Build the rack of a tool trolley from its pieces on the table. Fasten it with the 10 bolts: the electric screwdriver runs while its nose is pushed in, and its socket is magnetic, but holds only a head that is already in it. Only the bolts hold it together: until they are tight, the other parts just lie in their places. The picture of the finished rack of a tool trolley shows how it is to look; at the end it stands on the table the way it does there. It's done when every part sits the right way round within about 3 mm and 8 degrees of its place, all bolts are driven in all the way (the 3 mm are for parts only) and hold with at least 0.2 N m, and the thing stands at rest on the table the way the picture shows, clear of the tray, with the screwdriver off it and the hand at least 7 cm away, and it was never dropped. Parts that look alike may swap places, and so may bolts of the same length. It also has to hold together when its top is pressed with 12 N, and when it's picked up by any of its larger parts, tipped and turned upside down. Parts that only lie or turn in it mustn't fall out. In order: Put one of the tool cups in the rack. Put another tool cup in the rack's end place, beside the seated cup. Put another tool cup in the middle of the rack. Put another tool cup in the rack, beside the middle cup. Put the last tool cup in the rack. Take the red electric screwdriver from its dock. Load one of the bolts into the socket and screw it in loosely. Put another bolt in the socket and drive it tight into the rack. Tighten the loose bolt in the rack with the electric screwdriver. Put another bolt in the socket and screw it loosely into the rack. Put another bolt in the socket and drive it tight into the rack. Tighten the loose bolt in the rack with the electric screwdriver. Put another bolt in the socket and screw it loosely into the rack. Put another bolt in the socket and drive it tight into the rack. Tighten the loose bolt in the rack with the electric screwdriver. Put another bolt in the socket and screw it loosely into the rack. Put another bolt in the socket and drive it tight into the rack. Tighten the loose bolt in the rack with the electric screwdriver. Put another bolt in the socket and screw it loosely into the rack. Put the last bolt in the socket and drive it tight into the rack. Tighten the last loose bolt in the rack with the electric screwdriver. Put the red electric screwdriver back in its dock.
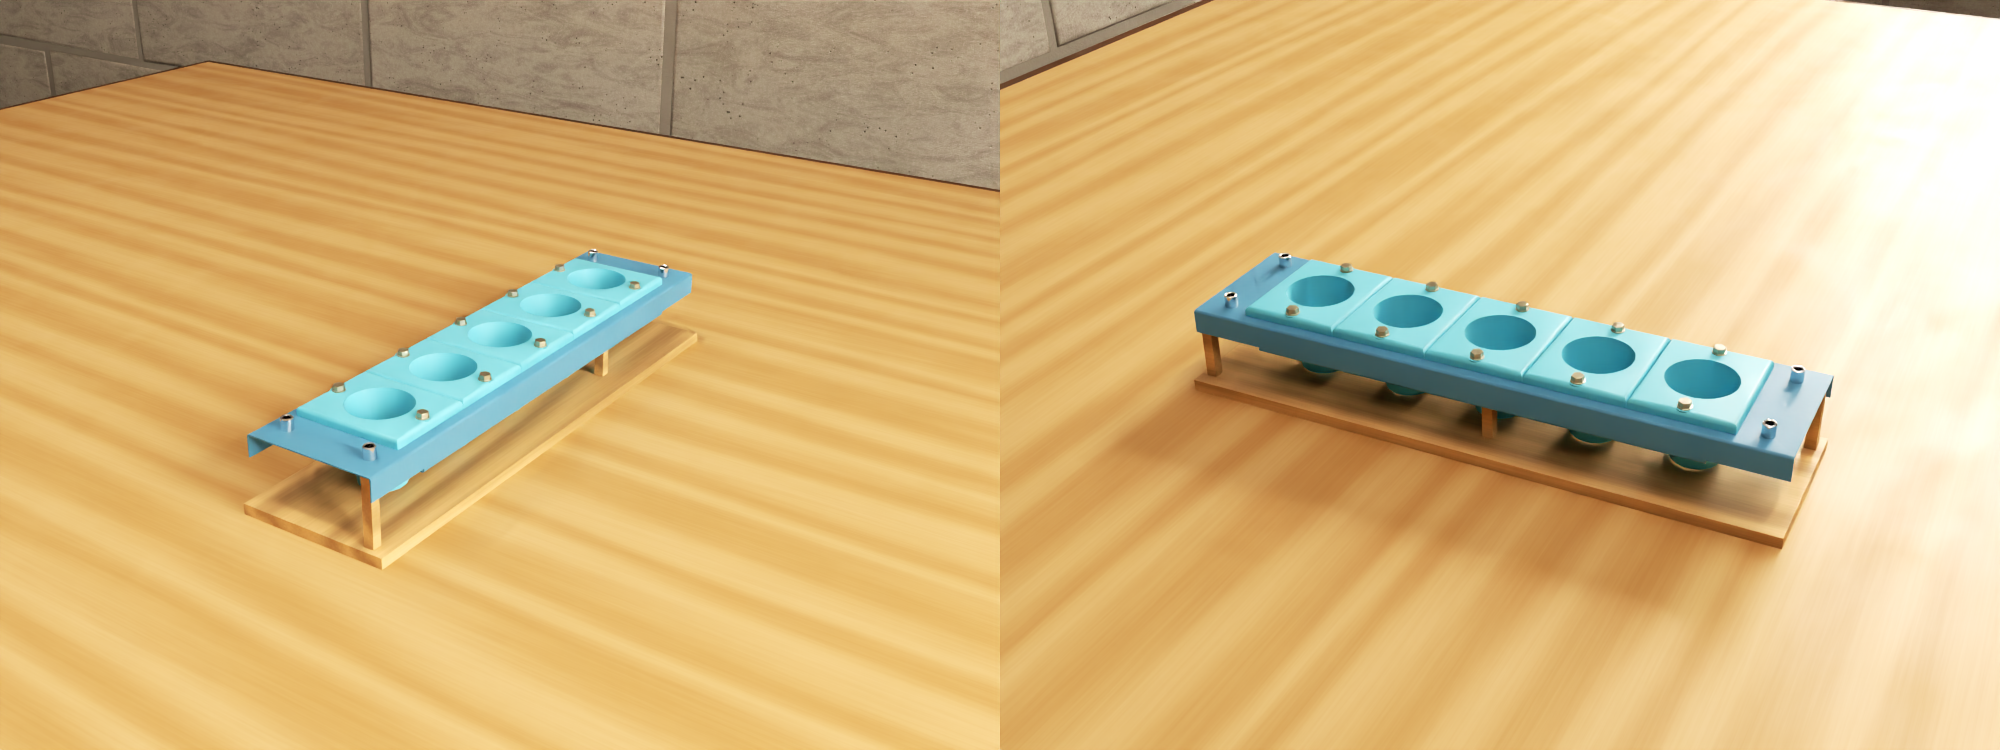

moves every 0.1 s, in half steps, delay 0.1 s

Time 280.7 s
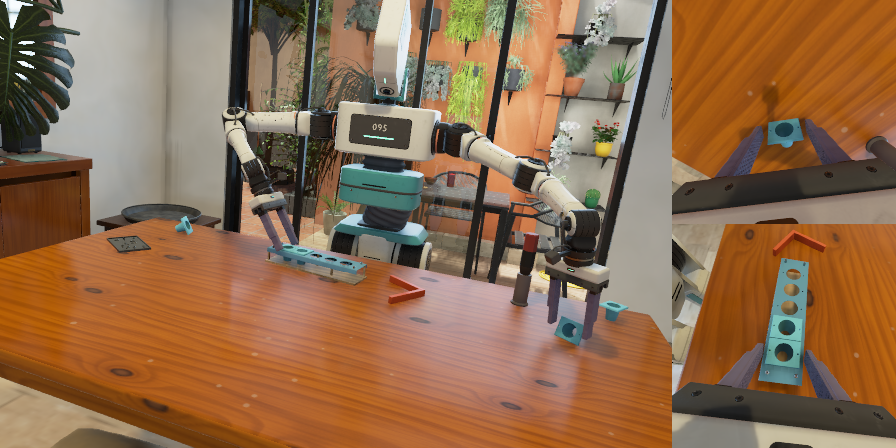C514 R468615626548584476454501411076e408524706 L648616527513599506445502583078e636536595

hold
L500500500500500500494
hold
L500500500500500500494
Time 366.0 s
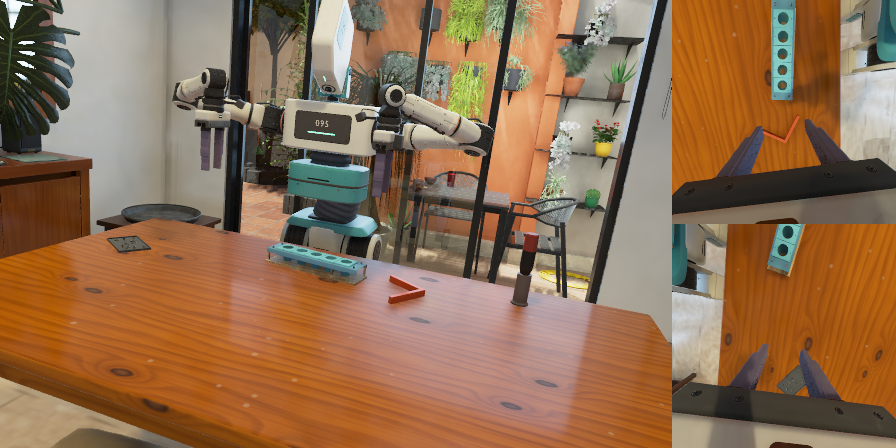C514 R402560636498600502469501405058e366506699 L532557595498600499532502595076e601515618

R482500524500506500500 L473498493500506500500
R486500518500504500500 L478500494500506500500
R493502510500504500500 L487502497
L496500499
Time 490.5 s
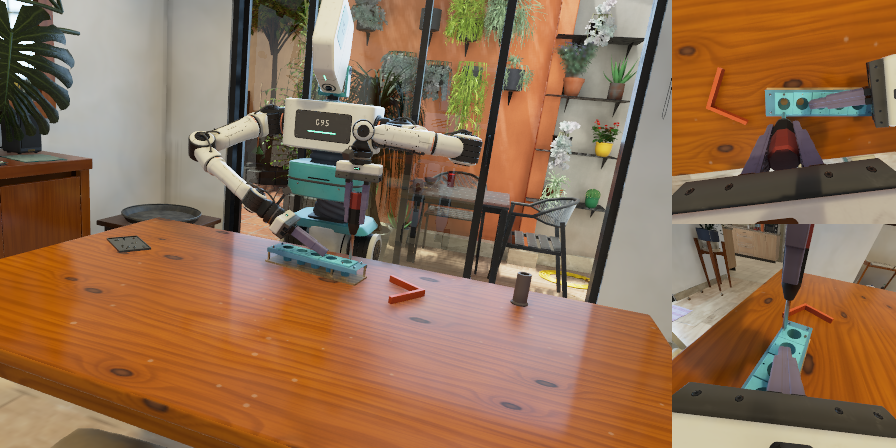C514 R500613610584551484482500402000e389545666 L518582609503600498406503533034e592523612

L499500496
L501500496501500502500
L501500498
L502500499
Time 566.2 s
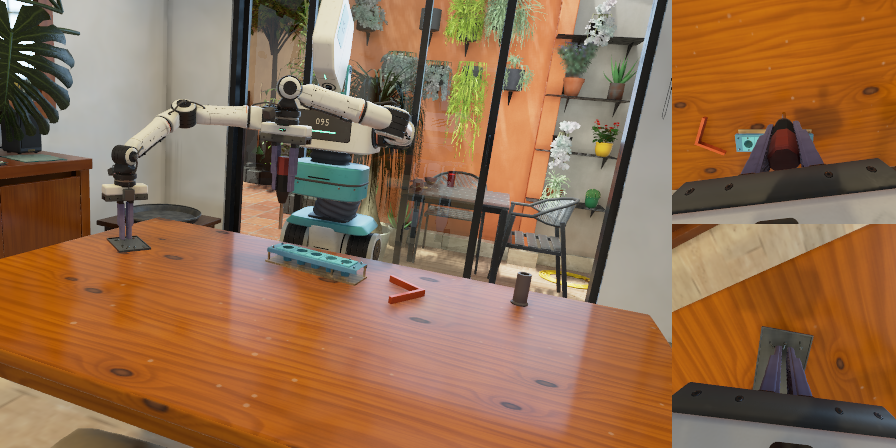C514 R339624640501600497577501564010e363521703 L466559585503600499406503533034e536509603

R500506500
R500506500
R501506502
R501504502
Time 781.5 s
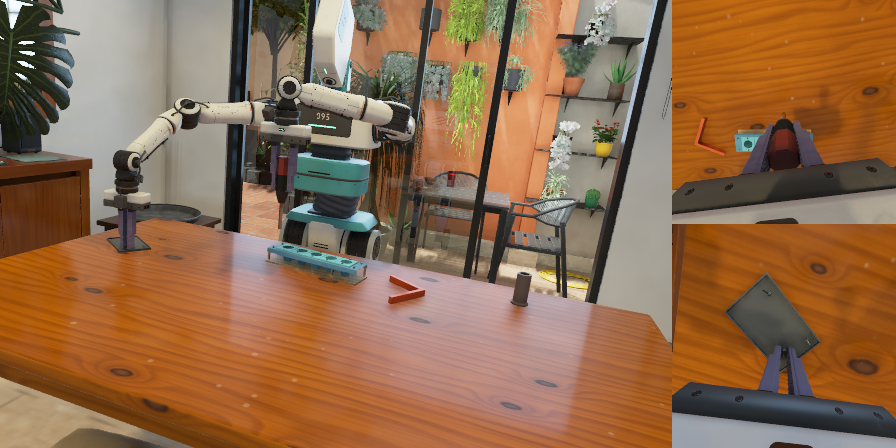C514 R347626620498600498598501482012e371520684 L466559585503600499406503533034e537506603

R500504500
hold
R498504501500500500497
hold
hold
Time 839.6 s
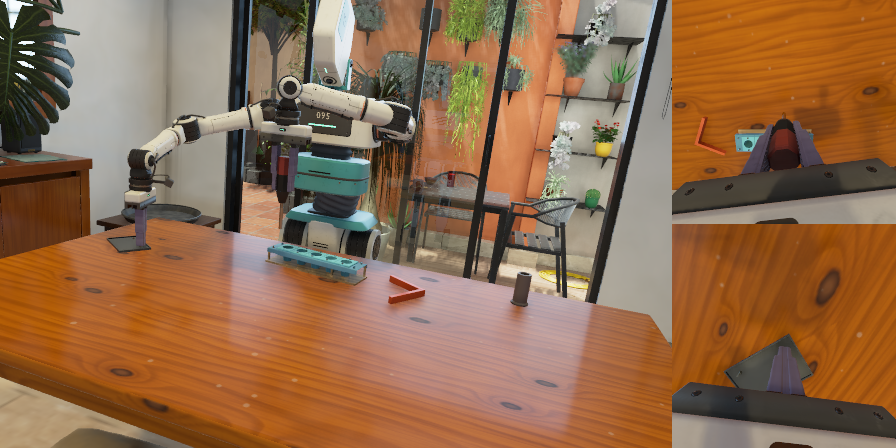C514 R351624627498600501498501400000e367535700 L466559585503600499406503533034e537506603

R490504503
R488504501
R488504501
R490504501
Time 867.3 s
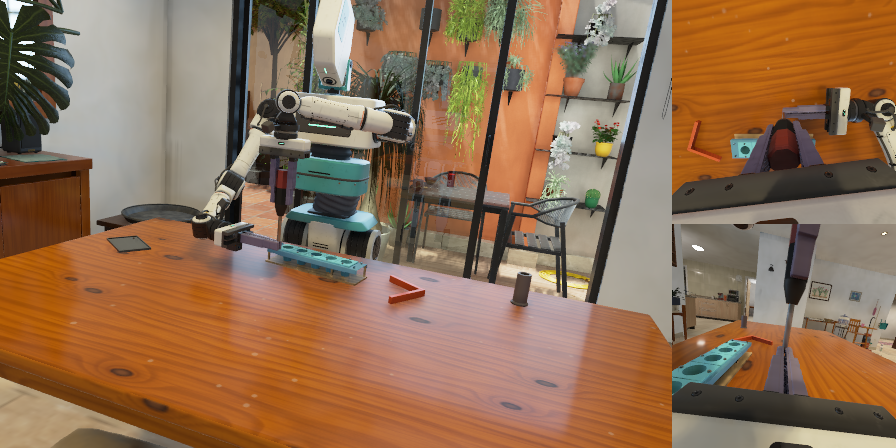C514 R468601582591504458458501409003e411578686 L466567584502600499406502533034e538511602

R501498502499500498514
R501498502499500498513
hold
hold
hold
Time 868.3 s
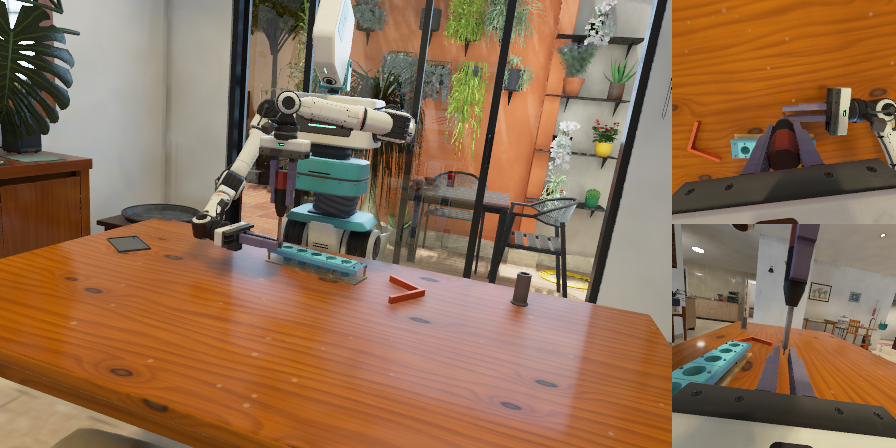C514 R468601582591503458458501409016e411578686 L466568584502600499406502533034e538511602

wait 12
L500492500
L500486500
L500476500
L500466500
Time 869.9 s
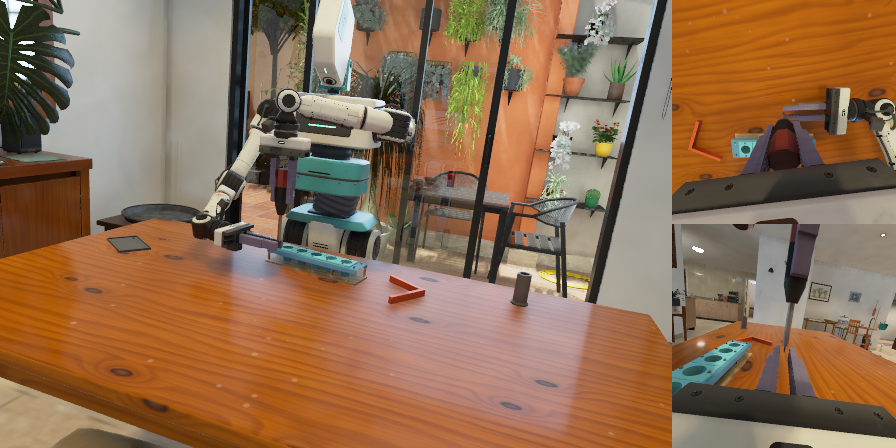C514 R468601582591503458458501409016e411578686 L466566584502600499406502533034e538510602

L500464500
L501472502
R500500506501500502500 L500482500
R497502519502500506500 L500490500
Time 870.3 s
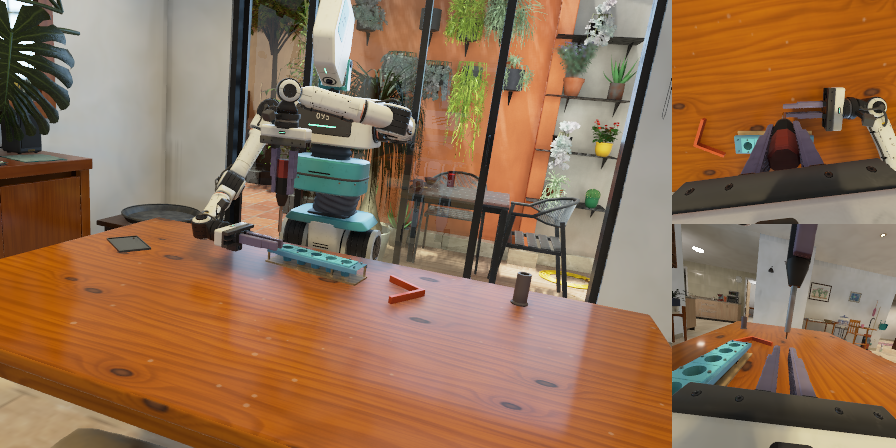C514 R468601582591503458458501409016e411578686 L466560584502600499406502533034e537507603

R496504537505500511500
R495506555509500516500
R494508568509500518500 L501500510
R493506571507500519500 L499504527
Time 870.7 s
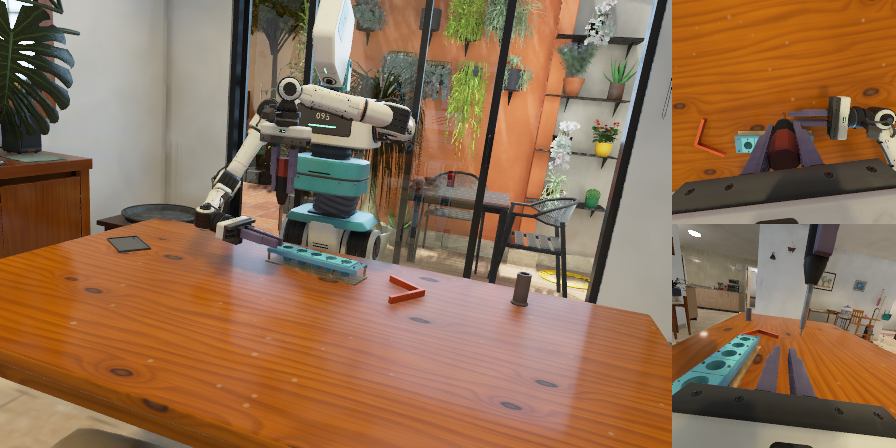C514 R467602592590514458458501409016e405580695 L466560584502600499406502533034e537507603

R493506571508500521500 L501510548
R494506574510498520500 L502516568
R494506576510498520500 L501520579
R492506575510500522500 L502520582
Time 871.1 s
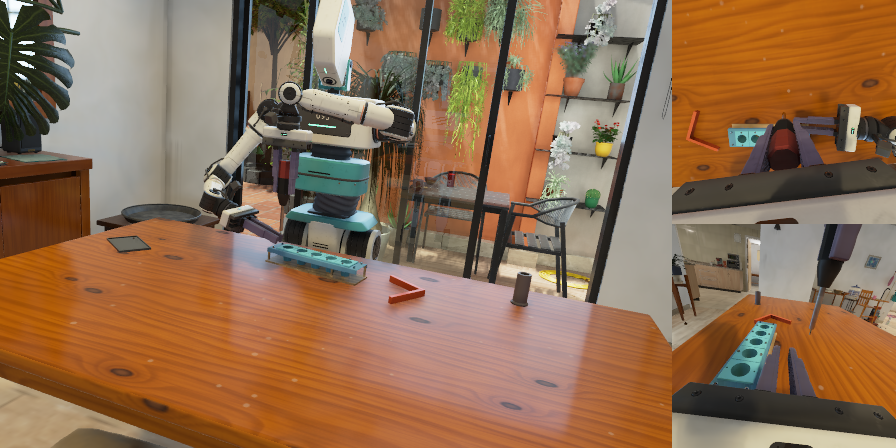C514 R465604608586531460458501409016e394577710 L466563596502600499406502533034e539508602

R489508574510500520500 L504520580
R490508569509498518500 L502518574
R493514558509498516497 L500520568
R493520543508498512509 L502524558
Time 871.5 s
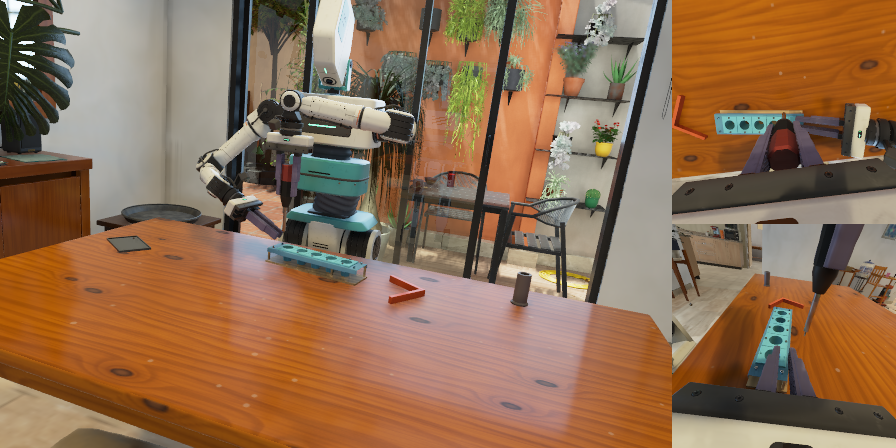C514 R462606624580547462457501410016e383569722 L467568613502600499406502533034e540511602

R497524528504498507500 L503526541
R499526513501500504497 L502524522
R499524502 L500520508
R500518500 L499514502
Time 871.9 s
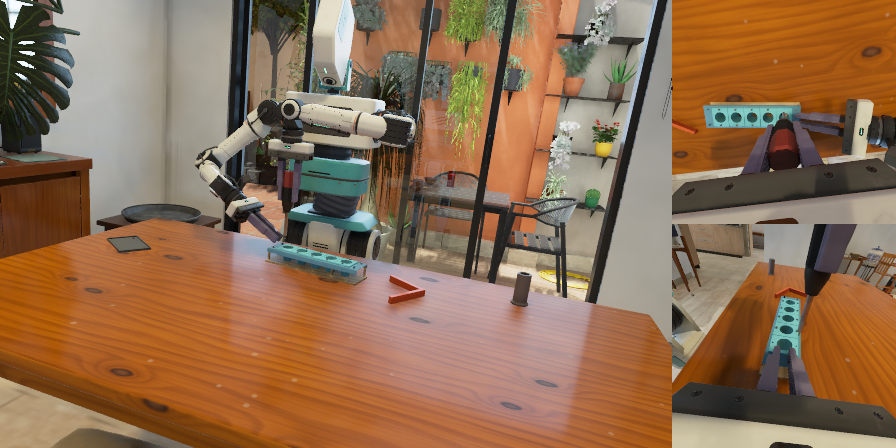C514 R461611629577552464457501410015e381567726 L467573621502600499406503533034e539514602

R500512500 L498508501
R500508500 L500504500
R500506500500500500497
R500506500
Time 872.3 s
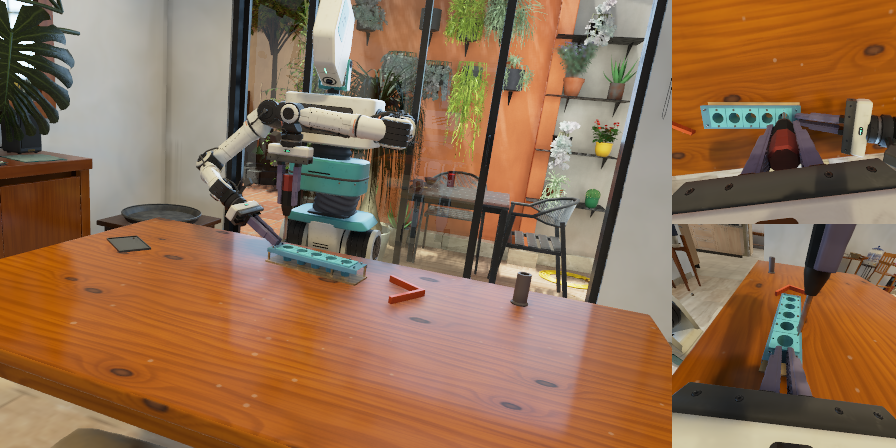C514 R462614629578552464458501409003e382568726 L467576621503600499406503533034e539515602

R500508500500500500497
R498508501
hold
hold
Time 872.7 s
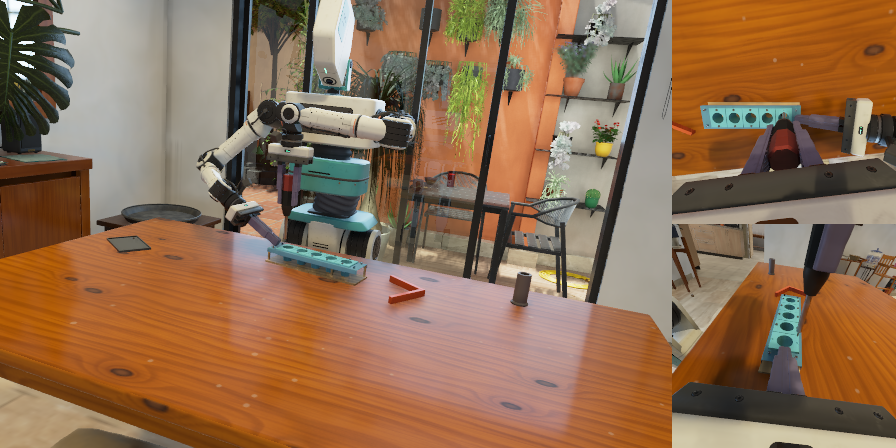C514 R462614629578551464458500409000e383568726 L467576621502600499406503533034e539515602

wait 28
L499500498
L499504496
L498506494
L499508496
L499508498
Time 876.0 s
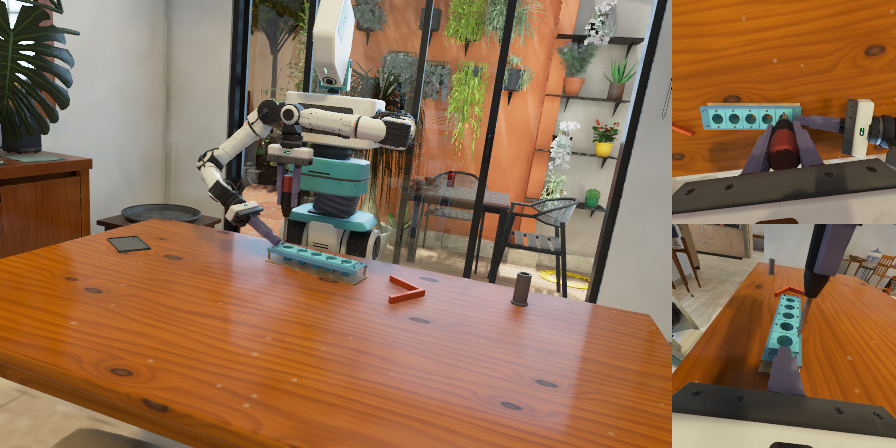C514 R462614629578551464457500409000e383568726 L467577620502600499406503533034e539516602

L500510500
L500510500
L500508500
L500504500
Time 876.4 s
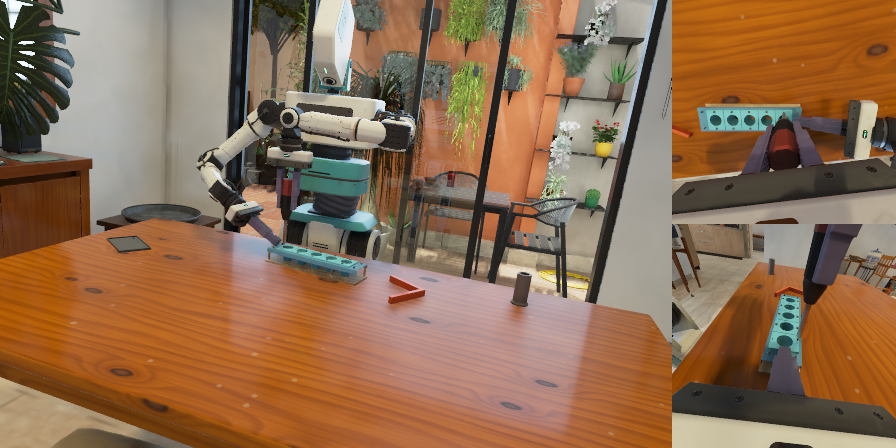C514 R462614629578551464457500409000e383568726 L467579620502600499406503533034e539517602

L499502498
L499502498
hold
L502500499
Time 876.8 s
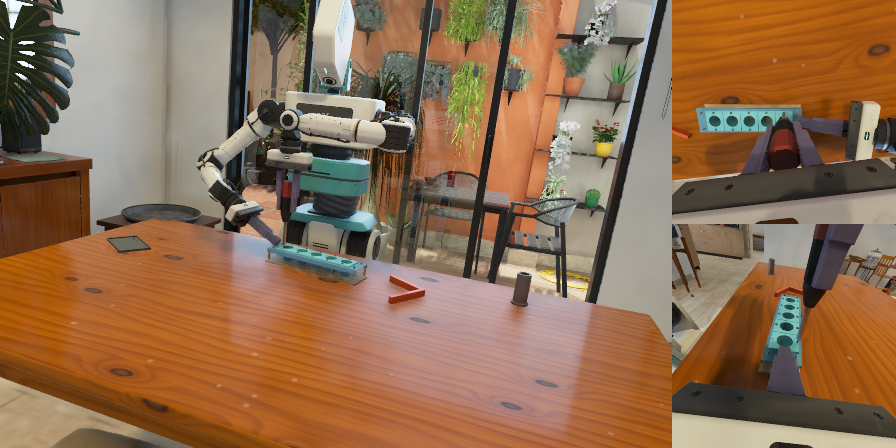C514 R462614629578551464457500409000e383568726 L467580620502600499406503533034e539518602

L502500501
L501500502
L499500502
hold
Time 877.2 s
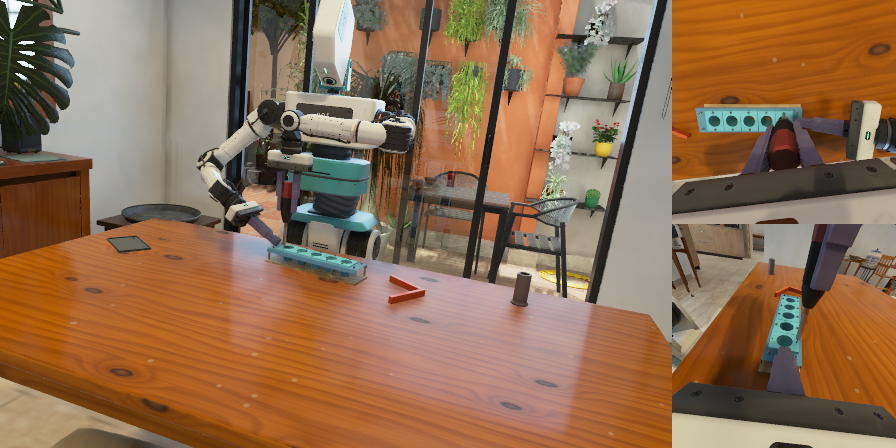C514 R461614629578551464457500409000e383568726 L467581620502600499406502533034e539518602

L498500501
L498500499
L498502499
L499502498
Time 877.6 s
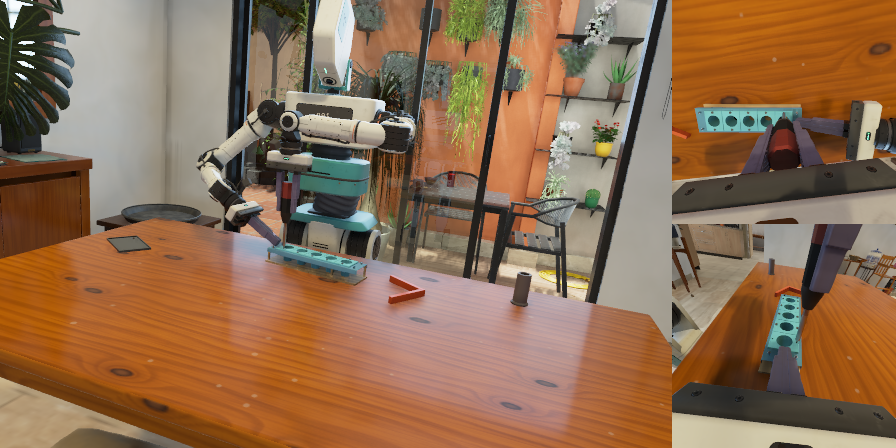C514 R461614629578551464457500409000e383568726 L467581620503600499406503533034e539518602

L501502498
hold
hold
L502498499
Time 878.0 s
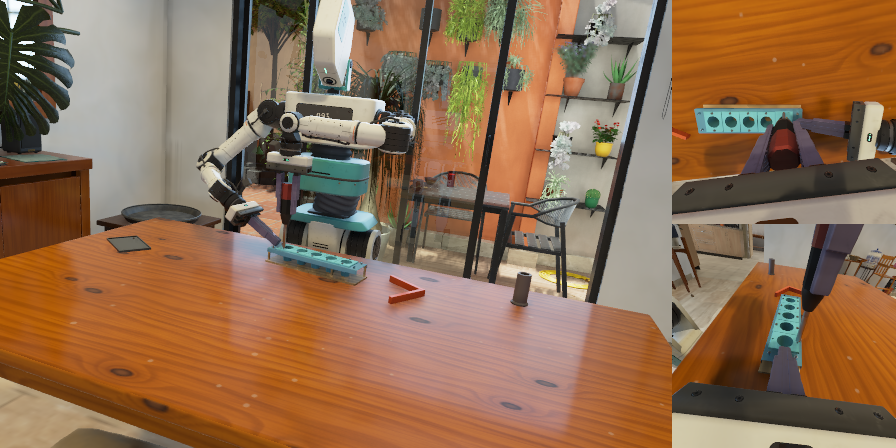C514 R461614629578551464457500409000e383568726 L467582620502600499406503533034e539519602

L502500501
hold
L499498502
L499498502
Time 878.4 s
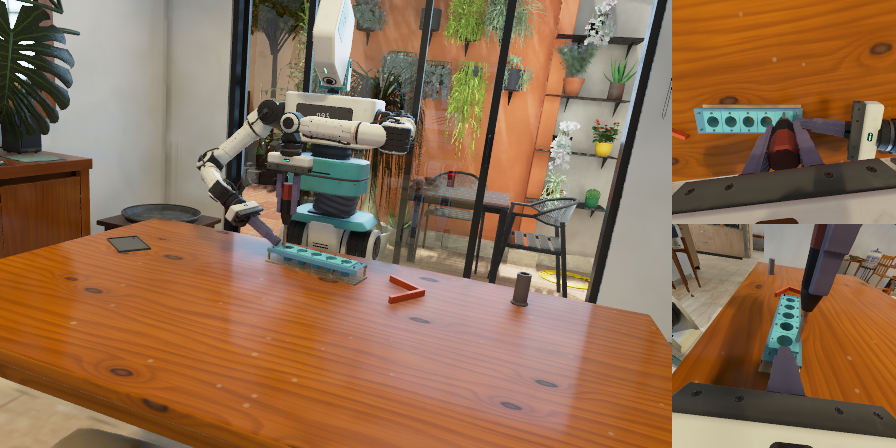C514 R461614629578551464457500409000e383568726 L467582620502600499406502533034e539519602

L498500501
L498500499
hold
L499500498
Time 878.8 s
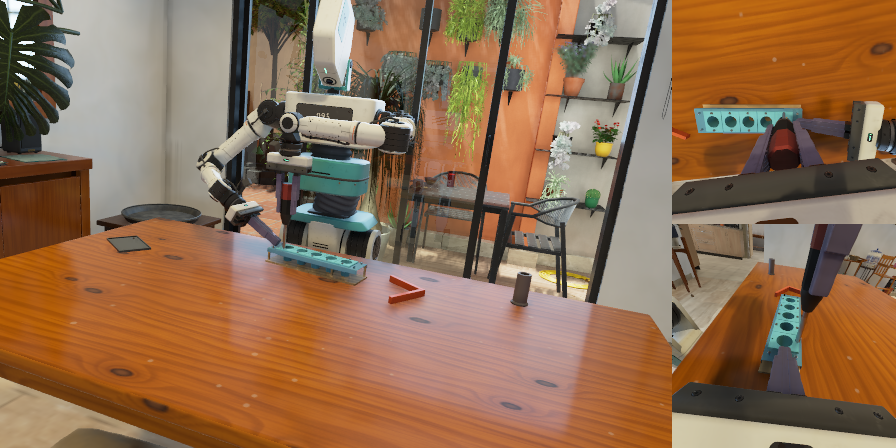C514 R461614629578551463457500409000e383568726 L467582620503600499406503533034e539519602

L501500498
hold
L502500499
L501500502
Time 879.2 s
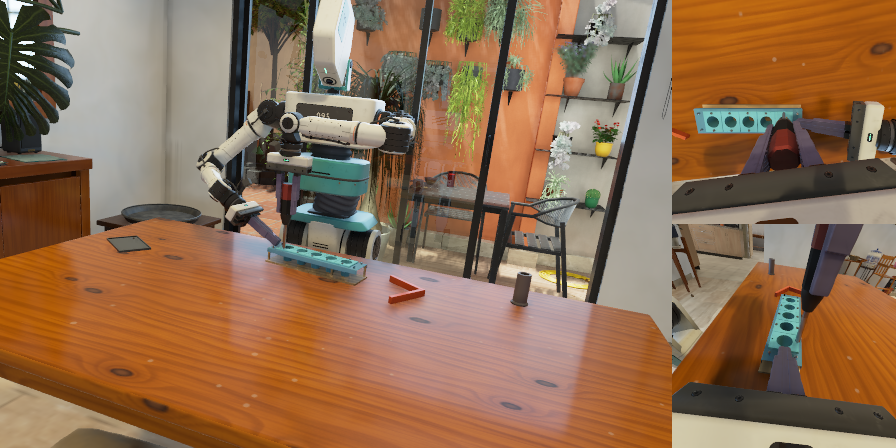C514 R461614629578551463457500409000e383568726 L467582620502600500406502533034e539519602

hold
L498502501
hold
L498502499
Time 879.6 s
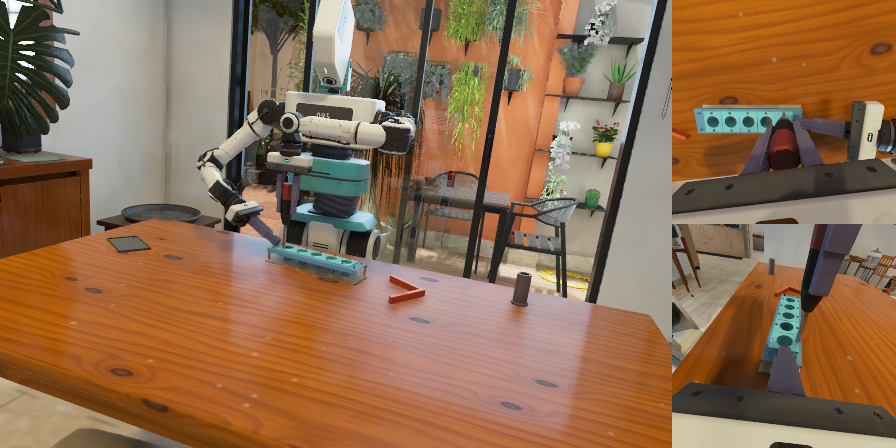C514 R461614629578551463457500409000e383568726 L467582620502600499406503533034e539519602

L498504499
L500508500
L500508500
L500508500
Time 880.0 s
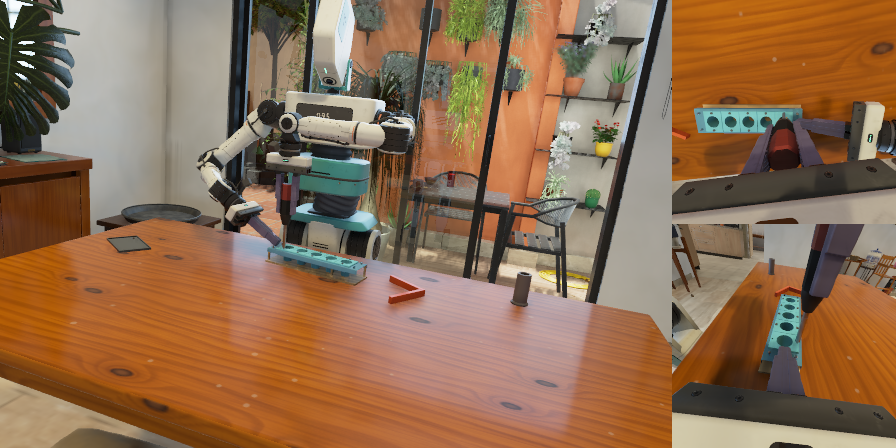C514 R461614629578551463457500409000e383568726 L467583620503600499406503533034e538519602

L500508500
L500508500
hold
hold
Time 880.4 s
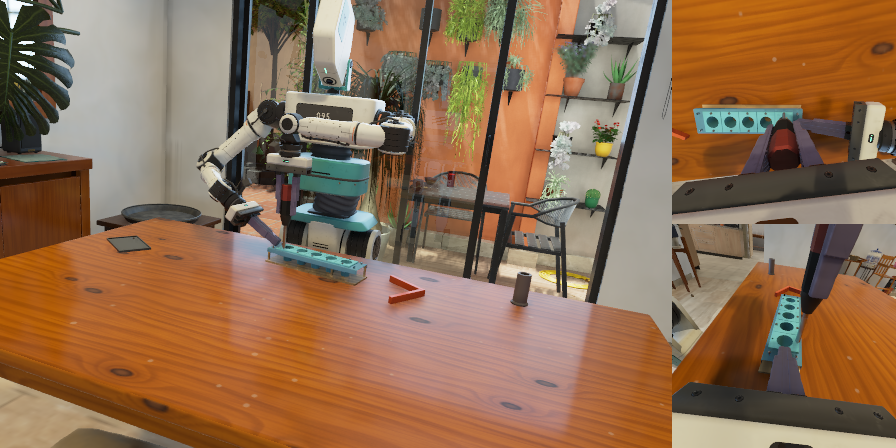C514 R461614629578551463457500409000e383568726 L467583620503600499406503533034e539519602

hold
hold
L500508500
hold
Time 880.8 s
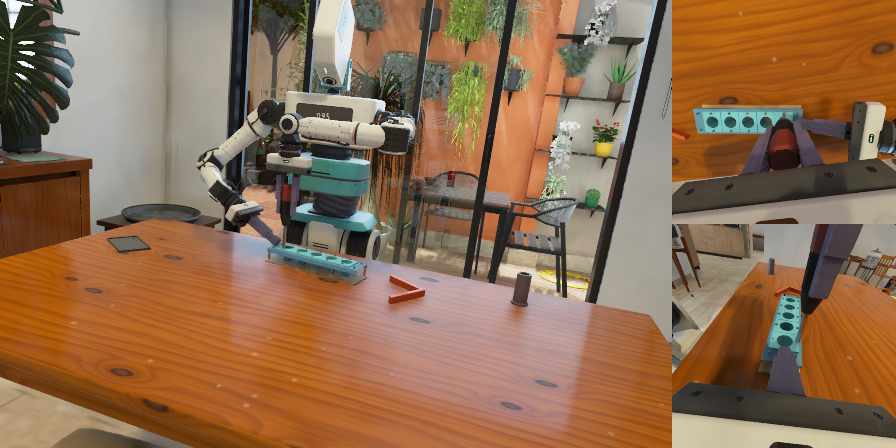C514 R461614629578551463457500410000e383568726 L467583620503600499406503533034e539519602

hold
hold
L500502500
L500498500
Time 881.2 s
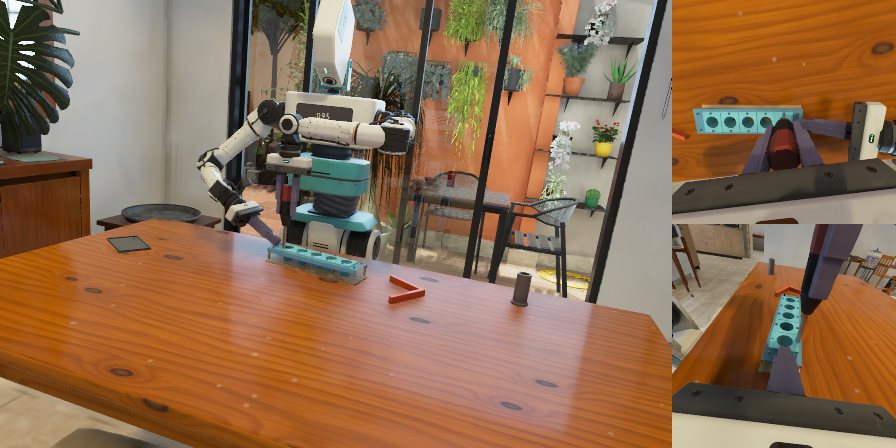C514 R461614629578551463457500410000e383568726 L467583620503600499406503533034e539519602

L500496500
L500492500
L500490500
L498484501
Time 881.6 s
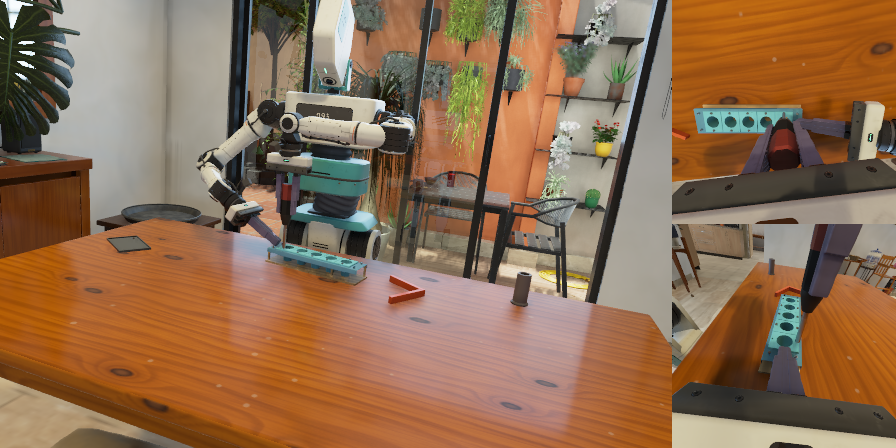C514 R462614629578551464457500409000e383568726 L467583620503600499406503533034e539519602

L498484501
L500486500
L500486500
L499486498
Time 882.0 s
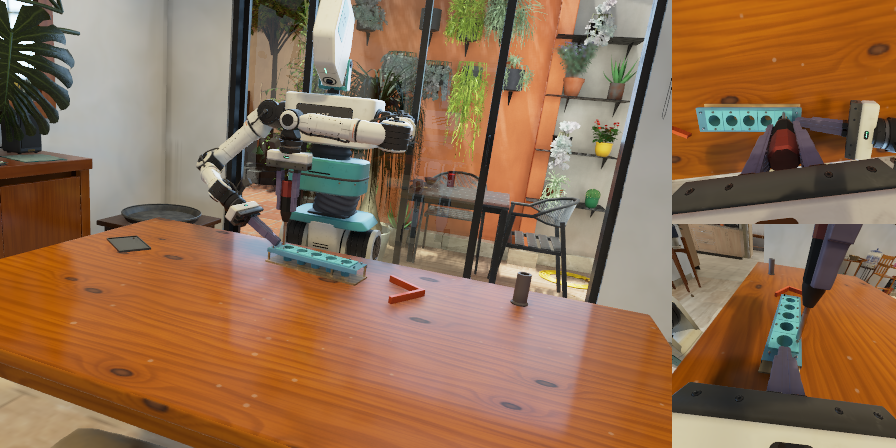C514 R461614629578551464457500409000e383568726 L467580620502600499406503533034e539518602

L499488498
L500488500
L501486502
L501488504
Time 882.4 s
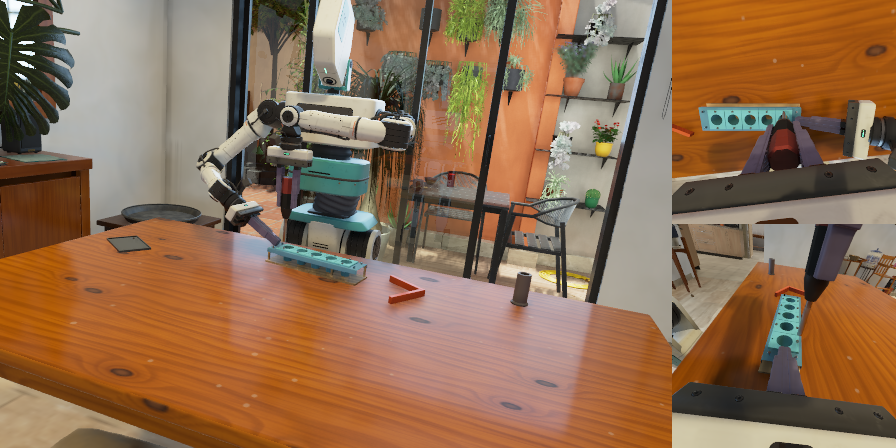C514 R461614629578551464457500409000e383568726 L467577620502600499406503533034e539516602

L501490504
hold
hold
hold
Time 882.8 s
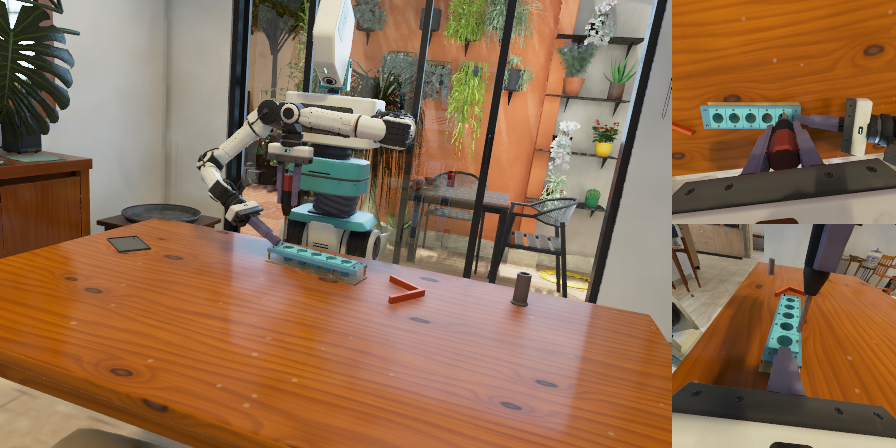C514 R461614629578551464457500409000e383568726 L467576621502600499406503533034e539515602

L500498500
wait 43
R501506502 L501496496
R499502502 L501492487
R499496502 L499486475
R500482500 L499478459
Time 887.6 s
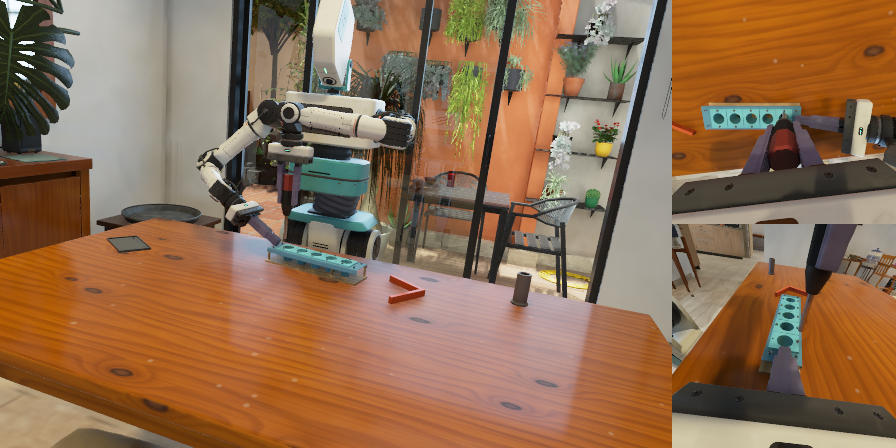C514 R461614629578551464457501409000e382568726 L467575620502600499406503533034e539515602

R496470501501500502500 L498470442
R482464503503500503500 L499464428
R464468506506502507514 L497460422
R442480508511502511510 L498458418
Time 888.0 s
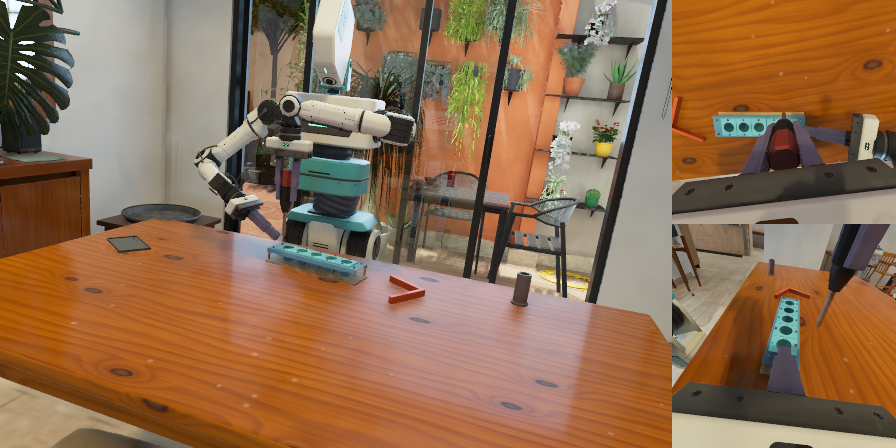C514 R460608629577553464457501410000e380565726 L467569608503600500406502533034e540512602

R422492511514504515500 L497460422
R411502515515504517500 L498466432
R405508516516504519500 L500472446
R399510516518506520500 L500480463
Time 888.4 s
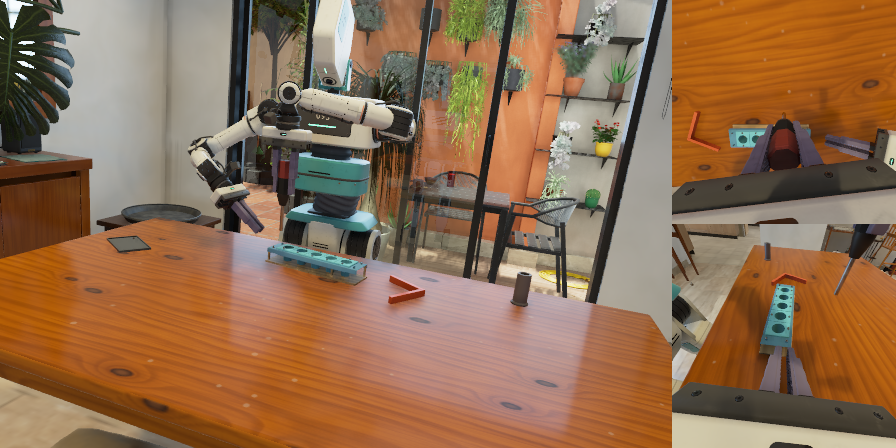C514 R443606632570564468455505411010e373555728 L466561591502600500406502533034e538508602

R396512514518508520500 L500488479
R397512516516506520500 L500494492
R395510517517506522500
R392508516517508522500
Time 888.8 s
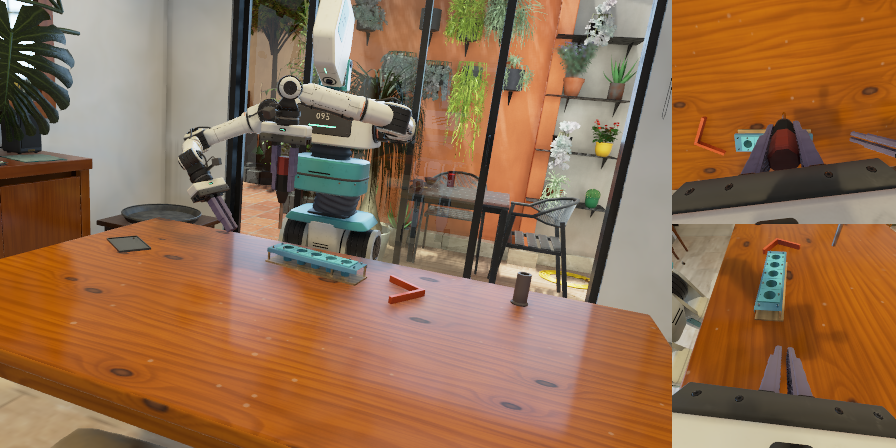C514 R423608635559576473450509414010e368546730 L466559585502600499406502533034e537506603

R393510517516508520500
R397508518516508520500
R400508515514508521500
R399510516515508523500
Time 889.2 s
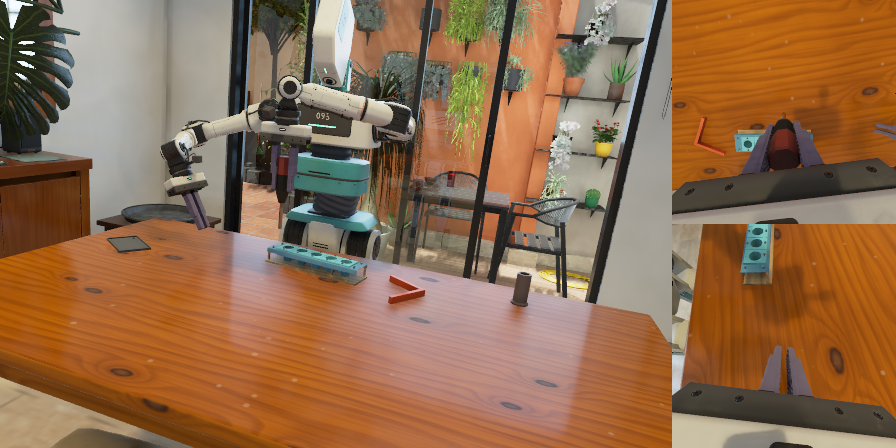C514 R399610640545587480443511418010e366540730 L466559585502600499406502533034e537506603

R395508517515508523500
R393508517515508523500
R395508519515510523500
R399506518513510523500
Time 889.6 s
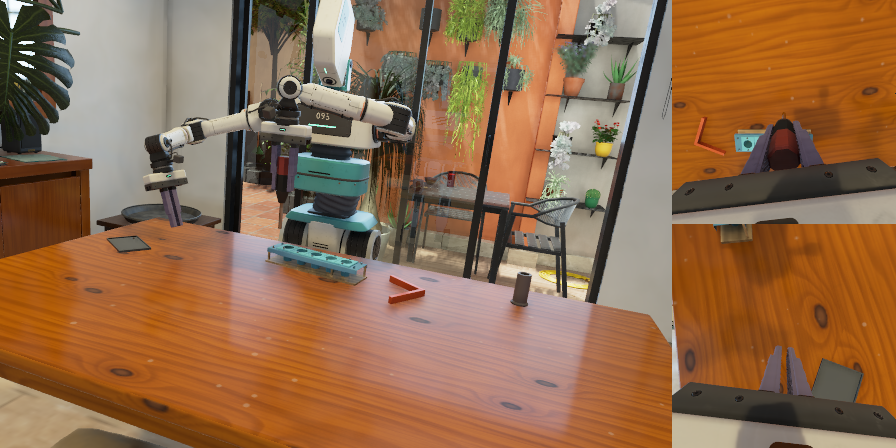C514 R372612644527596489436509424010e365538728 L466559585502600499406502533034e537506603

R400506515513508523500
R399508516513508523500
R402510515510508522500
R418516512507508519500
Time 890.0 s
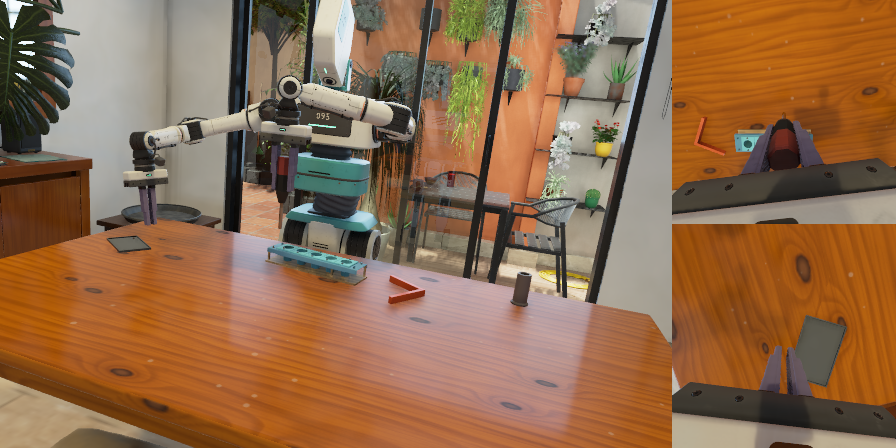C514 R352613648513599496430506429010e365538724 L466559585502600499406502533034e537506603

R441522510506506515500
R466526505505502509500
R484526502
R494522502
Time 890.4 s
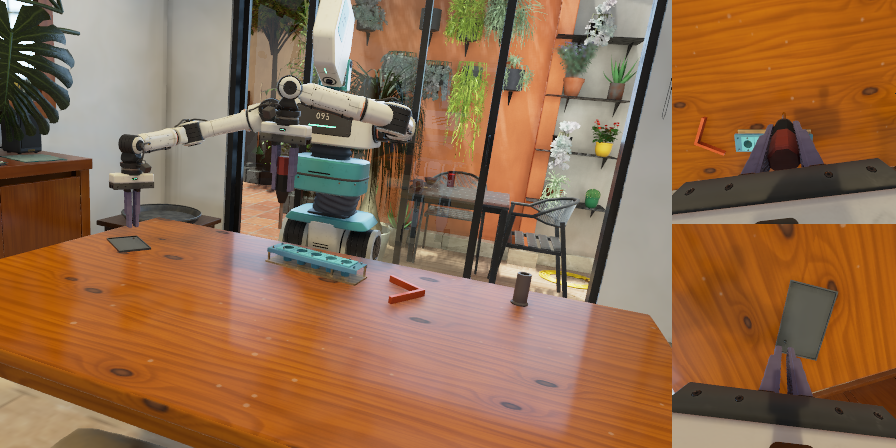C514 R336617651500600502426502433010e365540720 L466559585502600499406502533034e537506603

R500514500
hold
R500500500
hold
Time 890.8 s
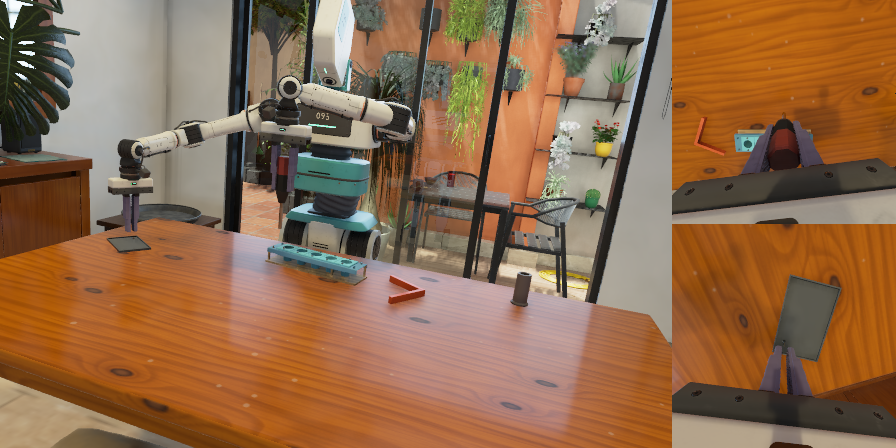C514 R335620651500600502426502432010e366541720 L466559585502600499406502533034e537506603

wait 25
R502502499500502500500
R504504499500504500500
R504508499500506500500
R505510496500508500500
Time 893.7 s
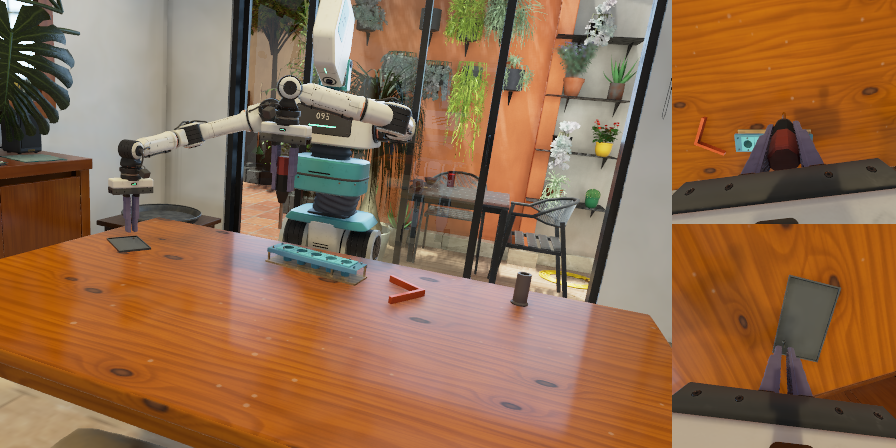C514 R335621651500600502425501434010e366541720 L466559585502600499406502533034e537506603

R505510496500508500500
R505508496500508500500
R506510498500506500500
R504510499500504500500
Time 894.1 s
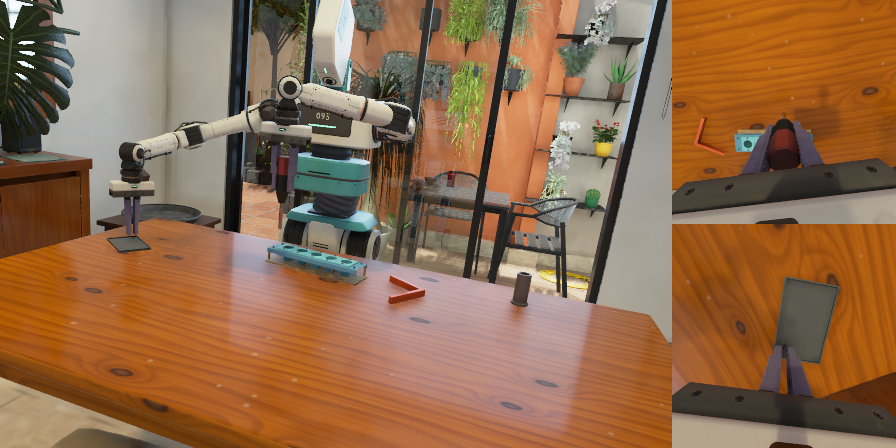C514 R336623650500600502421501438010e366542719 L466559585502600499406502533034e537506603

R502510499
R500508500
R500508500
R500506500
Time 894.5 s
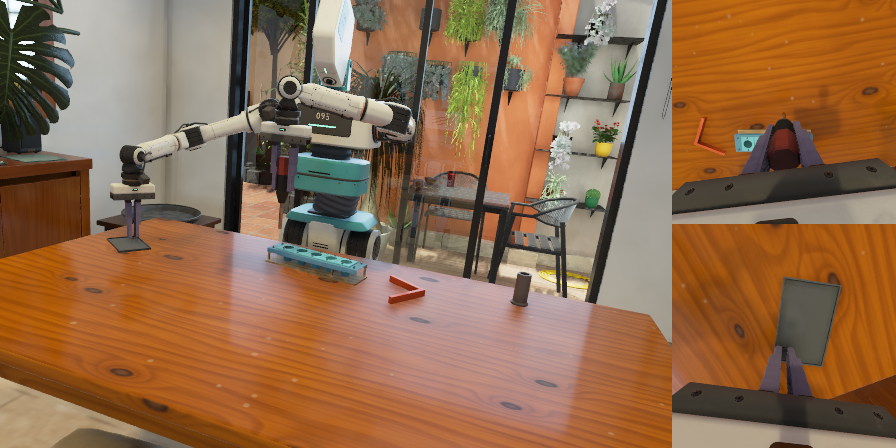C514 R337625650500600502420502440010e366543719 L466559585502600499406502533034e537506603

R500508500
R500510500
hold
R500512500500500500497
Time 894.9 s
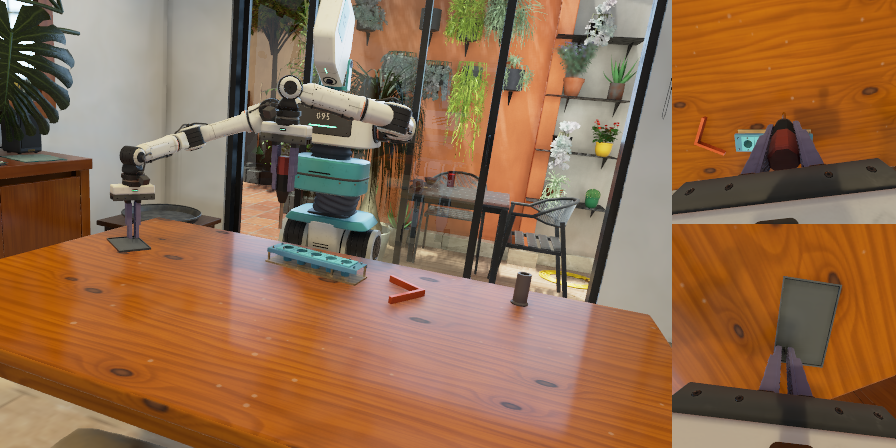C514 R337625650500600502420501440010e367543718 L466559585502600499406502533034e537506603

hold
hold
hold
R502504501500500500497
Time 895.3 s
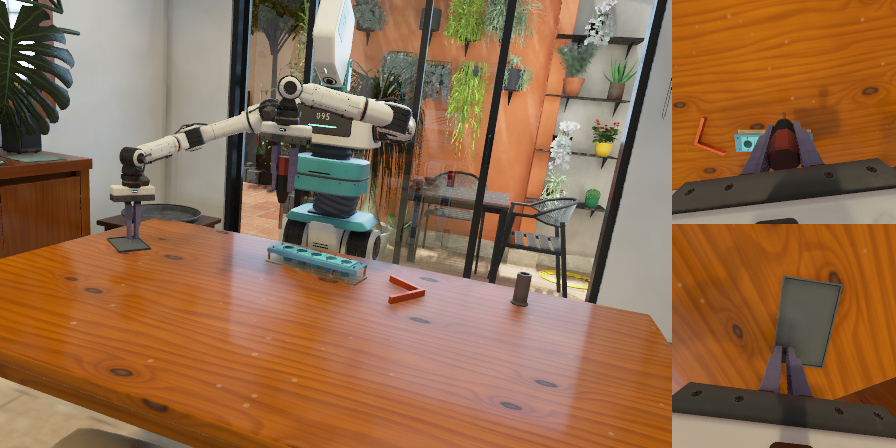C514 R337626650500600502420501440006e367543718 L466559585502600499406502533034e537506603

hold
hold
R500504500500500500506
hold
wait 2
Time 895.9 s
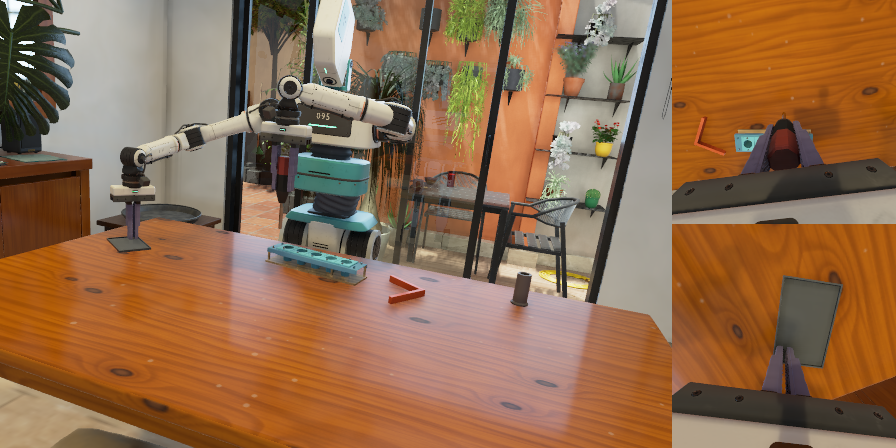C514 R337626650499600503420501440006e367543718 L466559585502600499406502533034e537506603

hold
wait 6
R502502501
R502498501
R501492498
